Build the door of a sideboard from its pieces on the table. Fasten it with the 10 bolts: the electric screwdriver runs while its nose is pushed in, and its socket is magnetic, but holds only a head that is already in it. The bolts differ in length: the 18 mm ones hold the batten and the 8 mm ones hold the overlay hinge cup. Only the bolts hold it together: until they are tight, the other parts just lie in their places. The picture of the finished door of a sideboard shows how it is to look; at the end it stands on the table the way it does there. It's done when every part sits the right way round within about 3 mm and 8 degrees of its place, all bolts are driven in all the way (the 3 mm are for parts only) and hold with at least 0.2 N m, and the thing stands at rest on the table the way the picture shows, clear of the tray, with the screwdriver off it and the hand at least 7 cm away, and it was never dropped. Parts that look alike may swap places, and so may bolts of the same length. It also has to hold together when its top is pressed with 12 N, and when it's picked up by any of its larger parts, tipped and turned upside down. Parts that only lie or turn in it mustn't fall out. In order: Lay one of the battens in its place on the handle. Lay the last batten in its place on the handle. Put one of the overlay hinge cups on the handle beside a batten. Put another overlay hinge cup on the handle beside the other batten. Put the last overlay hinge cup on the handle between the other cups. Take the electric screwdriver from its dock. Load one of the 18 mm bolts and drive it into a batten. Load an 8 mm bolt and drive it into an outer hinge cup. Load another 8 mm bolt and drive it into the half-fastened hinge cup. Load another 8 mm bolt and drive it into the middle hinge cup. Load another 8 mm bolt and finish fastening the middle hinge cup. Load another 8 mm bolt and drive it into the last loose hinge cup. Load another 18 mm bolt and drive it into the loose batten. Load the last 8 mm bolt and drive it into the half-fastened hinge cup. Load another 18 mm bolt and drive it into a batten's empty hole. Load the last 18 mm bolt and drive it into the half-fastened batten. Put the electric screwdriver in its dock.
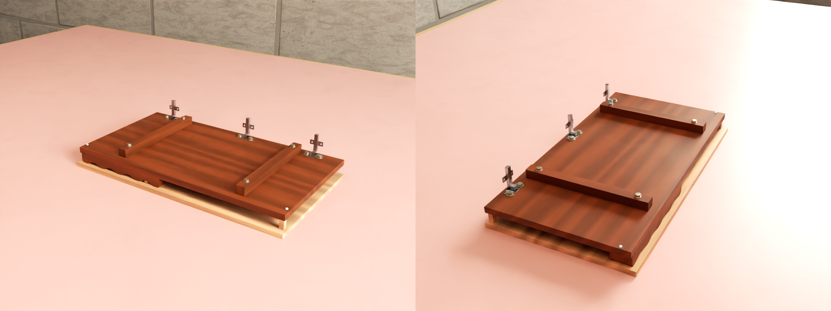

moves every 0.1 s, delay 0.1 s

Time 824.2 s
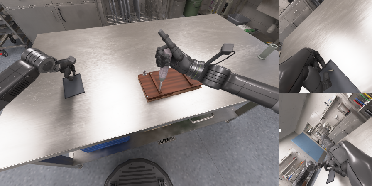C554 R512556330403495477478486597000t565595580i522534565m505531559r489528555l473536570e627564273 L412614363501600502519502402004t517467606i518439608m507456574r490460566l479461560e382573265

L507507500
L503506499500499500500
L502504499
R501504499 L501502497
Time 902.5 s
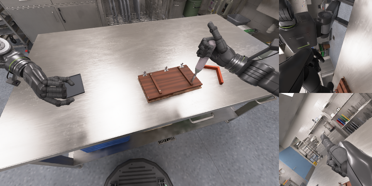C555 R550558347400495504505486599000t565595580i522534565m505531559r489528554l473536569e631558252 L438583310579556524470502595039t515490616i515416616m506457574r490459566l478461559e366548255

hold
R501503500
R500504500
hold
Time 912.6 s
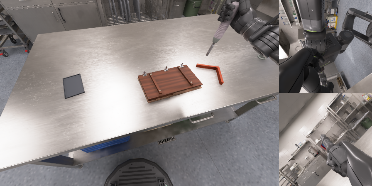C555 R571535378413493548549482586000t565595580i522534565m505531559r489528554l473536569e627557262 L420548262579556524470502595039t515490616i515416616m506457574r490459566l478461559e360549210

R518489518498510500500
R514490514499508500500
R510492510499506500500
R507494506499504500500
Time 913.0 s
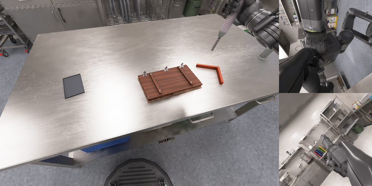C555 R578531386419493559559485579000t565595580i522534565m505531559r489528554l473536569e626555266 L420548262579556524470502595039t515490616i515416616m506457574r490459566l478461559e360549210

R503497503
R501498501499501499500
hold
hold
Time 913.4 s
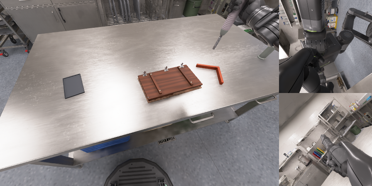C554 R583529389420493559559486579000t565595580i522534565m505531559r489528554l473536569e630552270 L425547261579556525468502595039t515490616i515416616m506457574r490459566l478461559e367547208

hold
hold
B501496500
B502489500
B504480500
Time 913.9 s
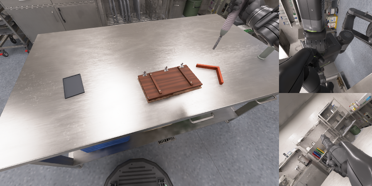C554 R583529389420494559559486579000t565595580i522534565m505531559r489528554l473536569e631552270 L425547261579556525468502595039t515490616i515416616m506457574r490459566l478461559e367547208

B507471500
B509462500
B510455500
B511448500
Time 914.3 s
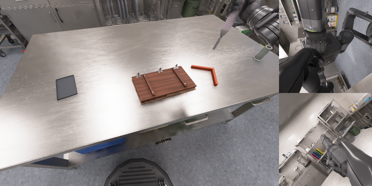C555 R583529386420494560560486579000t565595580i522534565m505531559r489528554l473536569e632553266 L424547259579556525469502595039t515490616i515416616m506457574r490459566l478461559e368548207

B512443500
B514437500
R501499499 B515434500
B515431500
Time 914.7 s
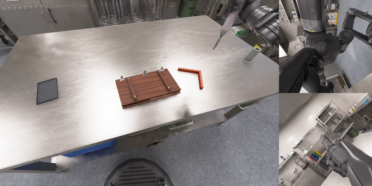C554 R585531389420494560560486579000t565595580i522534565m505531559r489528554l473536569e632555269 L427549262579556525469502595039t515490616i515416616m506457574r490459566l478461559e368550209

B515430500
L499499498 B516428500
B516430500
B515433500
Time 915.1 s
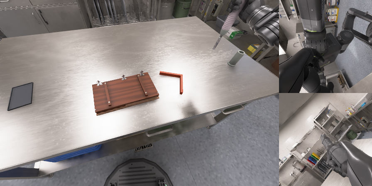C554 R584530391419494559559486579000t565595580i522534565m505531559r489528554l473536569e632554271 L427549261579556526467502595039t515490616i515416616m506457574r490459566l478461559e368549208

B514435500
B513440500
B512444500
B511450500
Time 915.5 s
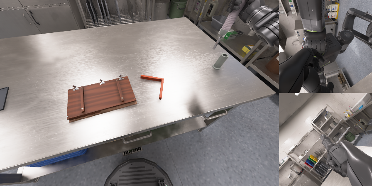C554 R588533391420494560560486579000t565595580i522534565m505531559r489528554l473536569e633556270 L429551264579556524469502595039t515490616i515416616m506457574r490459566l478461559e369552211

B510456500
B508465500
B506473500
B504481500
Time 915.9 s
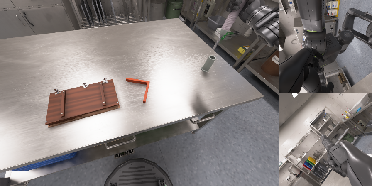C554 R582533389420494560560486579000t565595580i522534565m505531559r489528554l473536569e627556268 L423550261579556524469502595039t515490616i515416616m506457574r490459566l478461559e363551209

B502491500
hold
hold
hold
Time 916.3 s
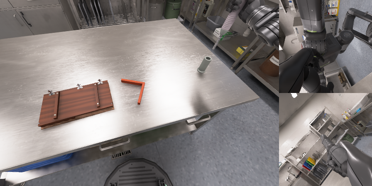C554 R583529389419494559559486579000t565595580i522534565m505531559r489528554l473536569e631552269 L426547259579556525468502595039t515490616i515416616m506457574r490459566l478461559e367548206

hold
hold
hold
hold
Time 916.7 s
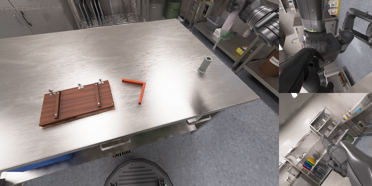C554 R584532391420494560560486579000t565595580i522534565m505531559r489528554l473536569e630555271 L425550263579556525469502595039t515490616i515416616m506457574r490459566l478461559e366551211

L499499499
hold
hold
R500498499
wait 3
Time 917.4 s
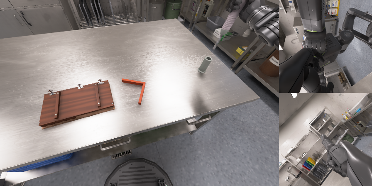C554 R583532391420494560560486579000t565595580i522534565m505531559r489528554l473536569e630555271 L425550263579556525469502595039t515490616i515416616m506457574r490459566l478461559e366551211

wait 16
R502502499
R505506500
R506512500
R504517500
R502519500
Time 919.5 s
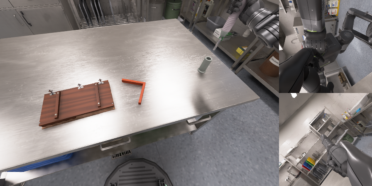C554 R585534391420494560560486579000t565595580i522534565m505531559r489528554l473536569e630557270 L425550263579556525469502595039t515490616i515416616m506457574r490459566l478461559e366551211

R500517499
R500513499
R500508498
R500503498
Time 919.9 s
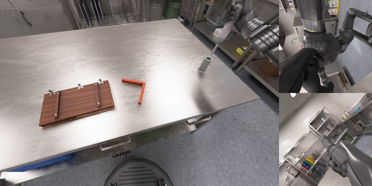C554 R586542391420494560560486579000t565595580i522534565m505531559r489528554l473536569e629563270 L425550263579556525469502595039t515490616i515416616m506457574r490459566l478461559e366551211

hold
R499499499
hold
hold
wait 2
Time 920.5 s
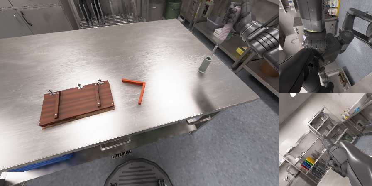C554 R586543392420494560560486579000t565595580i522534565m505531559r489528554l473536569e629564270 L425550263579556525469502595039t515490616i515416616m506457574r490459566l478461559e366551211

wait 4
R500500498
R499504499
R499510500
R499515500
R500520499
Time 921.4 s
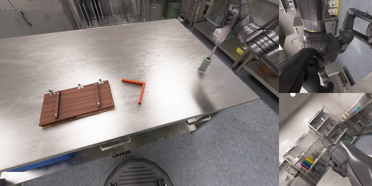C554 R586546392420494560560486579000t565595580i522534565m505531559r489528554l473536569e629565270 L425550263579556525469502595039t515490616i515416616m506457574r490459566l478461559e366551211

R500524499
R499527499
R499526499
R499523499
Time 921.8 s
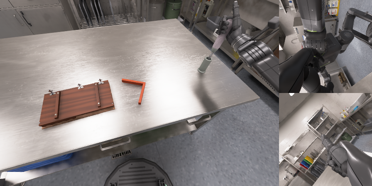C554 R586556392420494560560486579000t565595580i522534565m505531559r489528554l473536569e627573270 L425550263579556525469502595039t515490616i515416616m506457574r490459566l478461559e366551211

R500517499
R500513499
R500509499
R500505499
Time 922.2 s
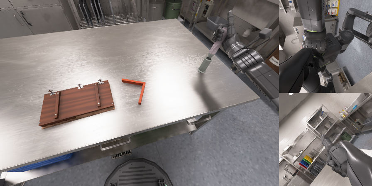C554 R586564392420494560560486579000t565595580i522534565m505531559r489528554l473536569e625580269 L425550263579556525469502595039t515490616i515416616m506457574r490459566l478461559e366551211

hold
R499499498
hold
hold
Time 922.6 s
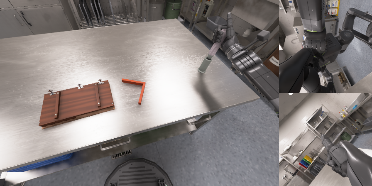C554 R586565392420494560560486579000t565595580i522534565m505531559r489528554l473536569e625580269 L425550263579556525469502595039t515490616i515416616m506457574r490459566l478461559e366551211

hold
R500499499
R500501499
R500503499
R500503499
R500503499
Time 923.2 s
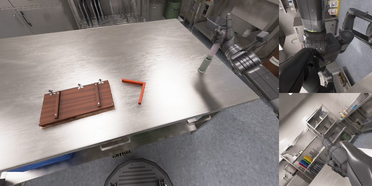C554 R586566392420494560560486579000t565595580i522534565m505531559r489528554l473536569e624581269 L425550263579556525469502595039t515490616i515416616m506457574r490459566l478461559e366551211

R500503499
R500504499
R500503499
R500503499
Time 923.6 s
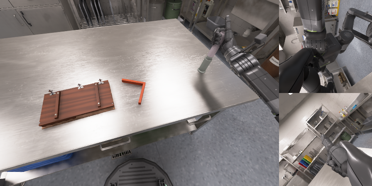C554 R586567392420494560560486579000t565595580i522534565m505531559r489528554l473536569e624582268 L425550263579556525469502595039t515490616i515416616m506457574r490459566l478461559e366551211

R499503499
R499504499
R500498499
hold
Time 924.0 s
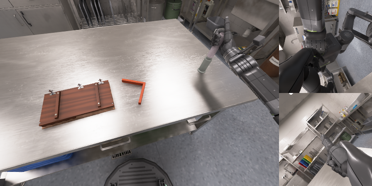C554 R586568392420494560560485579000t565595580i522534564m505531559r489528554l473536570e624583269 L425550263579556525469502595039t515490616i515416616m506457574r490459566l478461559e366551211

hold
R500498499500500500500
hold
R500498499i500501495m500502495r500502496l500500497
R500499499500500500500i500502502m500503502r500502503l499502500
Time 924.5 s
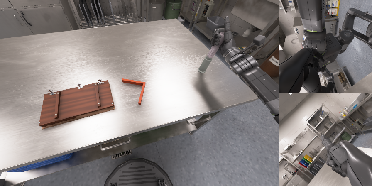C554 R586568392420494559560485579000t565595580i522534564m505531559r489528554l473536570e624583269 L425550263579556525469502595039t515490616i515416616m506457574r490459566l478461559e366551211

Ri500513523m500511526r500510527l498512511
Ri501536538m499534546r499532545l496525517
Ri501540533m499545543r498545544l496529517
Ri501534518m499542526r498541526l497520510
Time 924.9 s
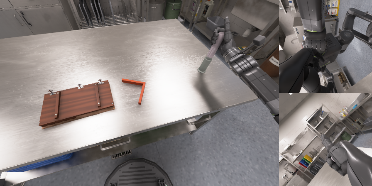C554 R586568392420494559560485579000t565595580i522545587m505540584r489536580l472546580e624583269 L425550263579556525469502595039t515490616i515416616m506457574r490459566l478461559e366551211

Ri501516505m500523509r499521508l499509505
Ri501508501m500512503r499510502l499505502
Rl500503501
Ri500502500l500502500
